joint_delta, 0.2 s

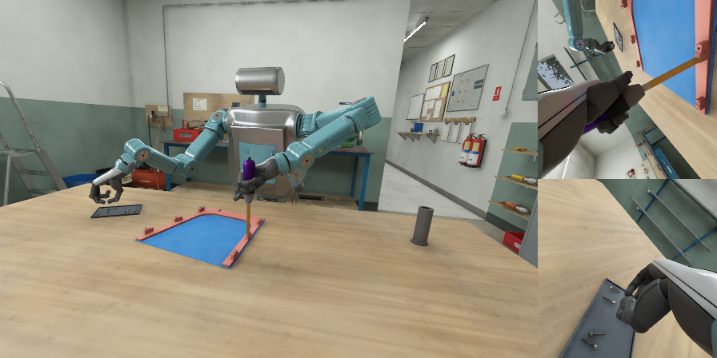R joints 55 11 -9 77 -13 -90 53, 674 -334 31, 8 5 -100, 62 -78 1, 0, tips 18 37 106, 18 57 108, 7 44 74. L joints 125 51 -135 103 118 10 -97, 670 210 160, 93 0 -38, 3 100 5, 0, tips 65 -96 79, 21 -30 75, 5 -27 62. Torso joints 192. Base. Camera 1193 523 353, -89 -39 -24, -41 91 4

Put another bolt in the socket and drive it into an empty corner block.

R500500500502500499500501t500500500i500500500m500500500 L504500495504503503498501t499500501i501500492m500495496
